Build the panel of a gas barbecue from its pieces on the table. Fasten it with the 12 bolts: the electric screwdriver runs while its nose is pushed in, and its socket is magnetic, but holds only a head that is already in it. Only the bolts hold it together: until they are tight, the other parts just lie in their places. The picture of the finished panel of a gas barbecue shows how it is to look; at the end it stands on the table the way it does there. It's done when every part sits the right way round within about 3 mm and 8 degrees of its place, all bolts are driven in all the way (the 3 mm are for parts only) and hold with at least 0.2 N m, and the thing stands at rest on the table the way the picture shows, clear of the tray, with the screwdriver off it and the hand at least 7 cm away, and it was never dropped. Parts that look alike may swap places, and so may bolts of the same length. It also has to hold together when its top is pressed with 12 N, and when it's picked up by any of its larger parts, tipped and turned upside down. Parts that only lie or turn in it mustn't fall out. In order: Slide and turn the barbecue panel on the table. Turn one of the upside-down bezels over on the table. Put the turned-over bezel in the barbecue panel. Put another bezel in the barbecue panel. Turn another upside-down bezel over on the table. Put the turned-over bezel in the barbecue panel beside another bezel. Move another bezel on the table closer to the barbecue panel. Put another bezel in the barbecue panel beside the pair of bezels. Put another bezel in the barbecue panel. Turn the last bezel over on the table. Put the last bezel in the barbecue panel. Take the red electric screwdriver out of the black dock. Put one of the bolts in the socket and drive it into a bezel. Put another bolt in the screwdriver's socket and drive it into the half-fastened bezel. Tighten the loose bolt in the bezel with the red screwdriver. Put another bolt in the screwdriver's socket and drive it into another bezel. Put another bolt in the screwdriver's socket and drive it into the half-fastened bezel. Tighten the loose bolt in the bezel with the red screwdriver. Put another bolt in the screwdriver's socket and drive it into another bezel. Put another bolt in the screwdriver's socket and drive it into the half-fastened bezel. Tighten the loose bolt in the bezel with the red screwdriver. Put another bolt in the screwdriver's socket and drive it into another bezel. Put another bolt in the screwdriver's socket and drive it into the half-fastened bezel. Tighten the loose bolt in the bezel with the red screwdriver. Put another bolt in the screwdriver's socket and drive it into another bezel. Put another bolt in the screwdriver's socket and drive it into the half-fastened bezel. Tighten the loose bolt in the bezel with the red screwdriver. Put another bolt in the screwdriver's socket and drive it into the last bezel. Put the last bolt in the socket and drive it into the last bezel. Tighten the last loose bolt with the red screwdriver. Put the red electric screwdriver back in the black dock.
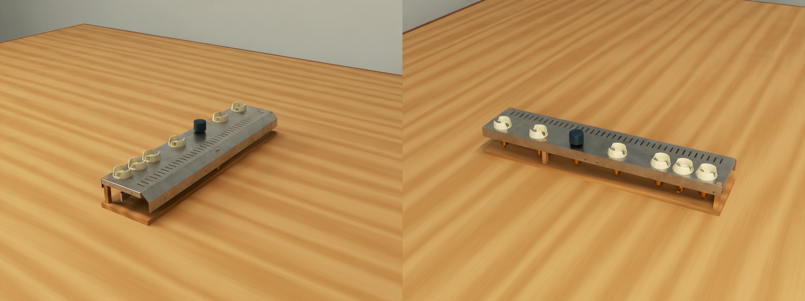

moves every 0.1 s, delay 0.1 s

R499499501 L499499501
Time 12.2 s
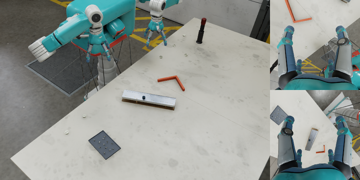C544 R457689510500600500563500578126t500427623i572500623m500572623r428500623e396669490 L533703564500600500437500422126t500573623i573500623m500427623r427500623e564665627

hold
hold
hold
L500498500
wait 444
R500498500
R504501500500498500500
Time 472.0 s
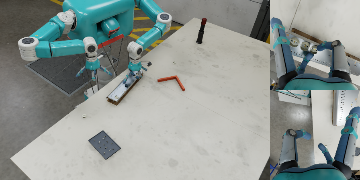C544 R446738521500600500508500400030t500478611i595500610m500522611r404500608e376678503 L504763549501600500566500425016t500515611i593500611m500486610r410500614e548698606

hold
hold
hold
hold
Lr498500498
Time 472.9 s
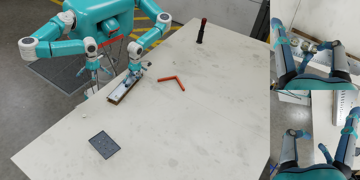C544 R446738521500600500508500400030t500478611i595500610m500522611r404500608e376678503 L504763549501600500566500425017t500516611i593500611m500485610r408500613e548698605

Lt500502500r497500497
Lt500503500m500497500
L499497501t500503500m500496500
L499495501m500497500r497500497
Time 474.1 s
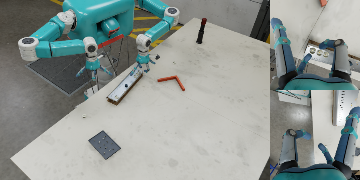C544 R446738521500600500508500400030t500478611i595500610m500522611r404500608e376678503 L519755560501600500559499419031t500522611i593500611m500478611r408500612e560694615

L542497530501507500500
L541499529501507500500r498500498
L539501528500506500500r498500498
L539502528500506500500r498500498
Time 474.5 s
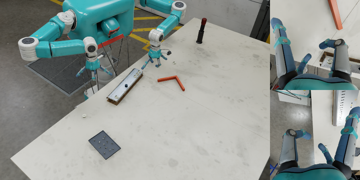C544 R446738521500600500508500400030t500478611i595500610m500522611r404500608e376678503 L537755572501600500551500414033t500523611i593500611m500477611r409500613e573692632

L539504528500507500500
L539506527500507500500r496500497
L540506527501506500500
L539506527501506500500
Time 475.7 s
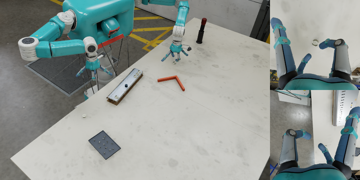C544 R446738521500600500508500400030t500478611i595500610m500522611r404500608e376678503 L572763597501600500534500406033t500523611i593500611m500477611r407500611e583690666

hold
hold
hold
hold
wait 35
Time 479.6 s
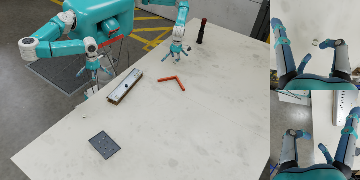C544 R446738521500600500508500400030t500478611i595500610m500522611r404500608e376678503 L572763597501600500534500406033t500523611i593500611m500477611r407500611e583690666

hold
hold
hold
hold
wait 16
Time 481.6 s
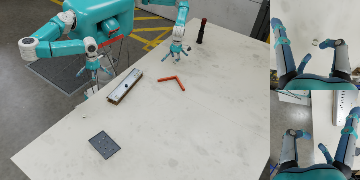C544 R446738521500600500508500400030t500478611i595500610m500522611r404500608e376678503 L572763597501600500534500406033t500523611i593500611m500477611r407500611e583690666

hold
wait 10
L500499500
L500503500
L499508500500501500500
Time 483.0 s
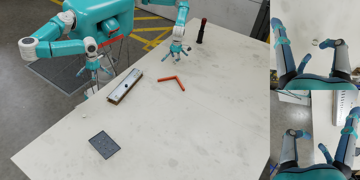C544 R446738521500600500508500400030t500478611i595500610m500522611r404500608e376678503 L572763597501600500534500406033t500523611i593500611m500477611r407500611e583690666

L499514500e499505497
L500518501
L500516501
L500513500
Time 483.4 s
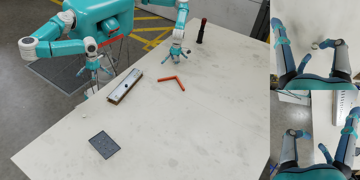C544 R446738521500600500508500400030t500478611i595500610m500522611r404500608e376677503 L572769597501600500533500406033t500523611i593500611m500477611r407500611e582693664

L500508500
L500504500
L499503501t500501500r498500498
Lt500497501m500504501r497500497
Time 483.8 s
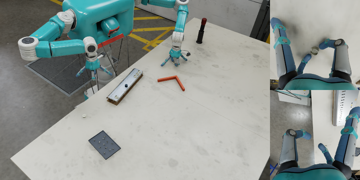C544 R446738521500600500508500400030t500478611i595500610m500522611r404500608e376678503 L572773596501600500533500406032t500523611i593500611m500477610r406500611e582695664

Lt500496501
Lr498500498
Lt500497501m500504501
Lt500497501m500504501
L500502501m500504501
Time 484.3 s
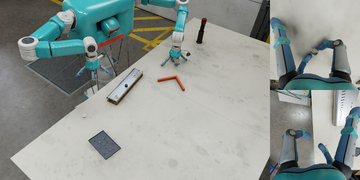C544 R446738521500600500508500400030t500478611i595500610m500522611r404500608e376678503 L572773596501600500533500406026t500519611i594500611m500480611r406500611e582695664

Lt500497500m500504500
Lt500497500m500505500
L500501502t500497500
Lt500497501m500504501
Lt500500499i502500498m500501499
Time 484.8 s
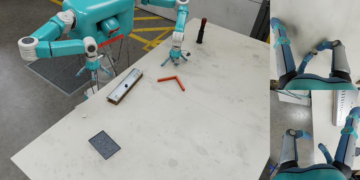C544 R446738521500600500508500400030t500478611i595500610m500522611r404500608e376678503 L572773596501600500533500406018t500516611i594500611m500484611r406500611e582695664

Lt500499499i499500500m500503498r501500500
Lt500499498i498500502r502500502
Lt500497499i497500502m500504498r503500502
Li497500502r503500503
Lr504500503
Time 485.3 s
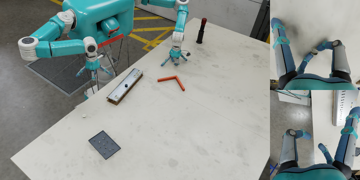C544 R446738521500600500508500400030t500478611i595500610m500522611r404500608e376678503 L572773596501600500533500406018t500516610i593500612m500484610r407500611e582695664

Li495500504r505500504
hold
Li495500504
Lr505500504
Li496500503
hold
hold
hold
Li495500503
hold
Li495500504
Li495500504
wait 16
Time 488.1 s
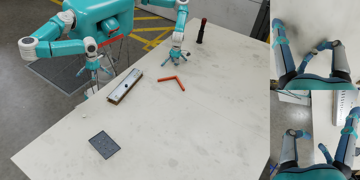C544 R446738521500600500508500400030t500478611i595500610m500522611r404500608e376678503 L572773596501600500533500406018t500516611i592500613m500484610r407500611e582695664

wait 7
L499499501
L499497501
L498492501
L497486500
L494478497i497500502
L490471493500499500500i498500502
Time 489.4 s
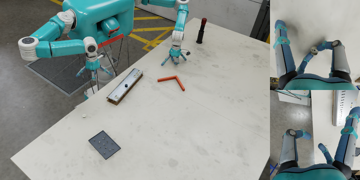C544 R446738521500600500508500400030t500478611i595500610m500522611r404500608e376678503 L571770596501600500533500406018t500516611i588500615m500484610r411500614e582693664

L483468487500498500500i498500501
L477468482500497500500
L472474478500497500500
L468481475500497500500i498500501
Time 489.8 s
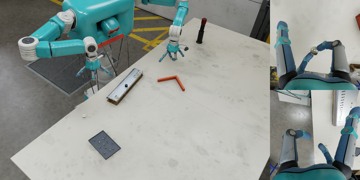C544 R446738521500600500508500400030t500478611i595500610m500522611r404500608e376678503 L565758591501600500536500407018t500516611i585500617m500484610r411500615e582689660

L465488473500496500500e492498464
L464493472500496500500
L462496471500496500500
L461497470500496500500
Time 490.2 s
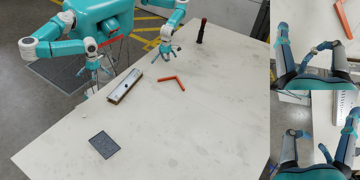C544 R446738521500600500508500400030t500478611i595500610m500522611r404500608e376678503 L550753579501600500541500409018t500516611i584500618m500484610r411500615e579688645

L461498470500496500500
L461499471499496500500
L462499471499496500500
L462498471500496500500
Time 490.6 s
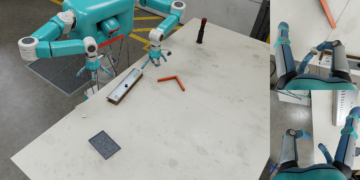C544 R446738521500600500508500400030t500478611i595500610m500522611r404500608e376678503 L533753566501600500546500411018t500516611i583500618m500484610r411500615e570690627

L461497471500496500500
L460497471499496500500
L460500472499496500500
L460503472500496500500
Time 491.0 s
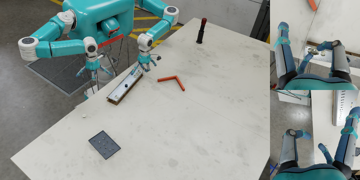C544 R446738521500600500508500400030t500478611i595500610m500522611r404500608e376678503 L516752553501600500552500414018t500516611i583500618m500484610r411500615e557692612

L464506475500496500500
L469509479499497500500
L478508485499498500500
L487505490499498500500
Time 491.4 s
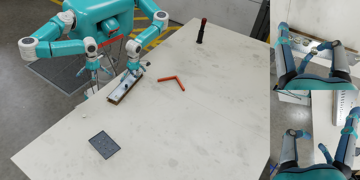C544 R446738521500600500508500400030t500478611i595500610m500522611r404500608e376678503 L500756541501600501557500418018t500516611i583500618m500484610r411500615e541694601

L494502494
hold
L499498500
hold
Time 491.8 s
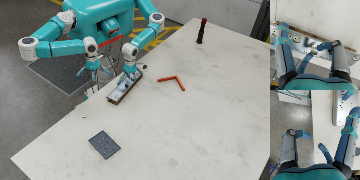C544 R446738521500600500508500400030t500478611i595500610m500522611r404500608e376678503 L497758538501600500558500419018t500516611i583500618m500484610r411500615e536695598

Lm500504499
hold
Lm500504498
hold
Lm500505498
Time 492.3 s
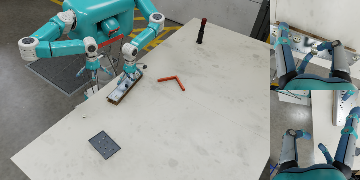C544 R446738521500600500508500400030t500478611i595500610m500522611r404500608e376678503 L497758538501600500558500419018t500516611i583500618m500484611r411500615e536695598

hold
hold
hold
hold
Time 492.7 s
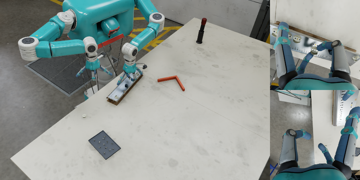C544 R446738521500600500508500400030t500478611i595500610m500522611r404500608e376678503 L497758538501600500558500419018t500516611i583500618m500485611r411500615e536695598

hold
hold
hold
hold
hold
Lm500505497
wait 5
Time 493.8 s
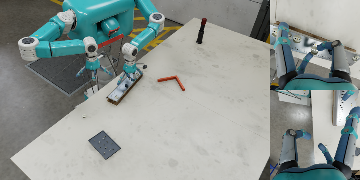C544 R446738521500600500508500400030t500478611i595500610m500522611r404500608e376678503 L497758538501600500558500419018t500516611i583500618m500485611r411500615e536695598

hold
hold
hold
hold
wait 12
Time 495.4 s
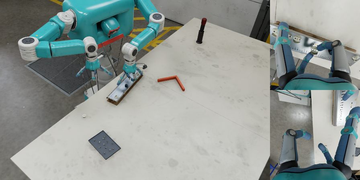C544 R446738521500600500508500400030t500478611i595500610m500522611r404500608e376678503 L497758538501600500558500419018t500516611i583500618m500485611r411500615e536695598

hold
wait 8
Lm500505496
hold
hold
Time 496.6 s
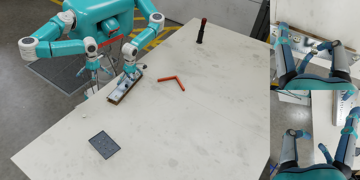C544 R446738521500600500508500400030t500478611i595500610m500522611r404500608e376678503 L497758538501600500558500419018t500516611i583500618m500485611r411500615e536695598

Lm500505497
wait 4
Lt500498499m500504498
L500500500
L500503500500501500500i502500499m500503498r499500499
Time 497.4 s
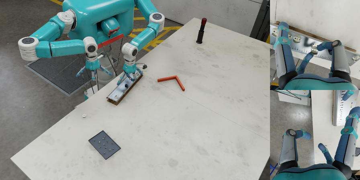C544 R446738521500600500508500400030t500478611i595500610m500522611r404500608e376678503 L497758538501600500558500419018t500516611i583500618m500485611r411500615e536695598

L500507500500502500500t500499499i503500498r498500499
L500509500500503500500i504500498
L500508500i504500498m500502499
L499505499t500499500i503500498r498500498
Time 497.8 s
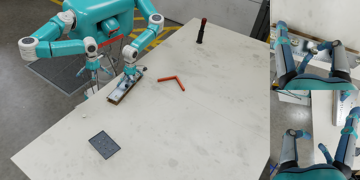C544 R446738521500600500508500400030t500478611i595500610m500522611r404500608e376678503 L497762538500600500556500417018t500516611i587500616m500485610r410500614e535697598

L499502499i504500497
L500501500i504500497
L500500501r496500497
hold
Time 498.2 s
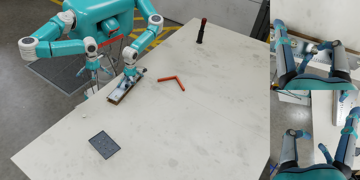C544 R446738521500600500508500400030t500478611i595500610m500522611r404500608e376678503 L497763538500600500555500417018t500517612i591500613m500485611r410500614e535698598

hold
Li501500499
hold
hold
hold
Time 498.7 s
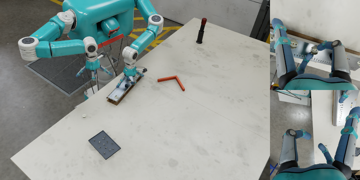C544 R446738521500600500508500400030t500478611i595500610m500522611r404500608e376678503 L497763538500600500555500417018t500516611i591500613m500485611r407500611e535698598

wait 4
Lm500501500
hold
hold
Lt500498499
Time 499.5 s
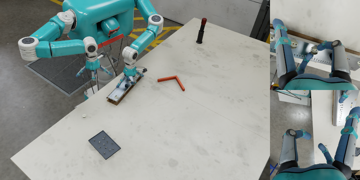C544 R446738521500600500508500400030t500478611i595500610m500522611r404500608e376678503 L497763538500600500555500417018t500516611i591500613m500485611r407500611e535698598

hold
Lm500502499
Lt500499499
hold
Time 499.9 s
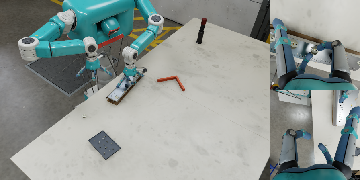C544 R446738521500600500508500400030t500478611i595500610m500522611r404500608e376678503 L497763538500600500555500417018t500516611i591500613m500484611r407500611e535698598

hold
hold
hold
hold
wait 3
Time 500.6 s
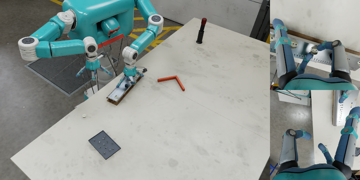C544 R446738521500600500508500400030t500478611i595500610m500522611r404500608e376678503 L497763538500600500555500417018t500516611i591500613m500485611r407500611e535698598

hold
hold
hold
hold
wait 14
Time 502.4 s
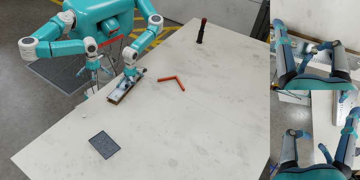C544 R446738521500600500508500400030t500478611i595500610m500522611r404500608e376678503 L497763538500600500555500417018t500516611i591500613m500485611r407500611e535698598

hold
hold
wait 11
L500497501500499500500
hold
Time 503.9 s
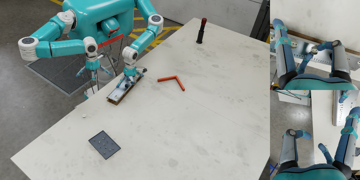C544 R446738521500600500508500400030t500478611i595500610m500522611r404500608e376678503 L497763538500600500555500417018t500516611i591500613m500485611r407500611e535698598

L500498501
L500499501
hold
hold
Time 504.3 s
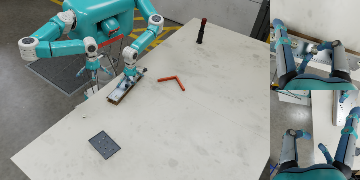C544 R446738521500600500508500400030t500478611i595500610m500522611r404500608e376678503 L497763538500600500556500417018t500516611i591500613m500485611r407500611e535698598

hold
hold
hold
hold
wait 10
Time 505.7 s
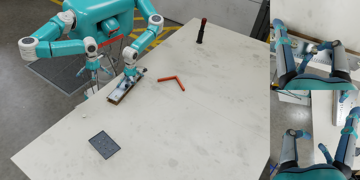C544 R446738521500600500508500400030t500478611i595500610m500522611r404500608e376678503 L497763538500600500556500417018t500516611i591500613m500485611r407500611e535698598

hold
hold
hold
hold
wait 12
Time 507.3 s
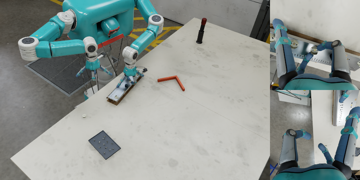C544 R446738521500600500508500400030t500478611i595500610m500522611r404500608e376678503 L497763538500600500556500417018t500516611i591500613m500485611r407500611e535698598

hold
hold
hold
hold
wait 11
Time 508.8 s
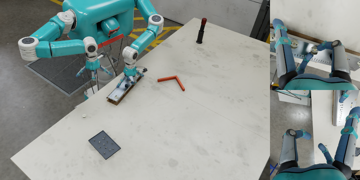C544 R446738521500600500508500400030t500478611i595500610m500522611r404500608e376678503 L497763538500600500556500417018t500516611i591500613m500485611r407500611e535698598

hold
hold
hold
hold
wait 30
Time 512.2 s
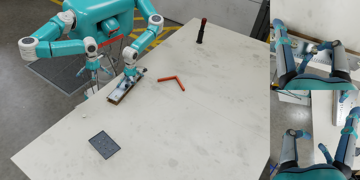C544 R446738521500600500508500400030t500478611i595500610m500522611r404500608e376678503 L497763538500600500556500417018t500516611i591500613m500485611r407500611e535698598

hold
hold
hold
hold
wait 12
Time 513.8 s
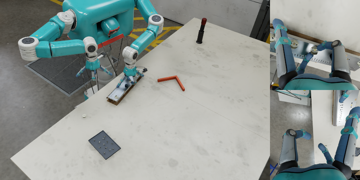C544 R446738521500600500508500400030t500478611i595500610m500522611r404500608e376678503 L497763538500600500556500417018t500516611i591500613m500485611r407500611e535698598

hold
hold
hold
hold
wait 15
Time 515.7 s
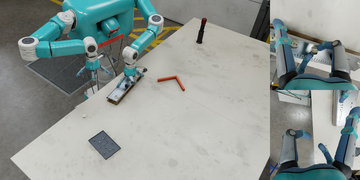C544 R446738521500600500508500400030t500478611i595500610m500522611r404500608e376678503 L497763538500600500556500417018t500516611i591500613m500485611r407500611e535698598

hold
hold
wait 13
Rt500495504m500505504
Rt500481511m500520512
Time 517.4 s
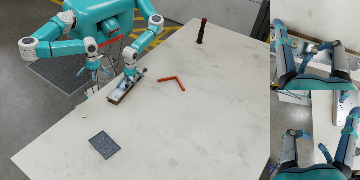C544 R446738521500600500508500400030t500478611i595500610m500522611r404500608e376678503 L497763538500600500556500417018t500516611i591500613m500485611r407500611e535698598

Rt500462513m500538513
Rt500458507m500544507
Rt500472501
Rt500484497m500517497
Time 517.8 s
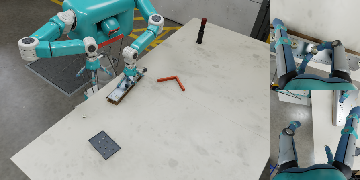C544 R446738521500600500508500400112t500437625i595500610m500562626r404500608e376678503 L497763538500600500556500417018t500516611i591500613m500485611r407500611e535698598

Rt500493498m500506498
hold
Rt500499500
hold
hold
